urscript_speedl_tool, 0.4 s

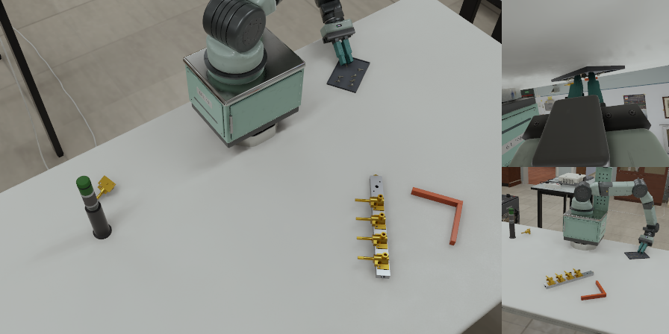R 301 1254 1406, 28 55 -78, 94 0 34, 14. Camera 1276, 0 79 61, 100 0 0

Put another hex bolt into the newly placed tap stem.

speedl(in_tool([-0.001, 0.001, -0.002, 0.00, 0.00, 0.00]), a=5)
rq_move(255)
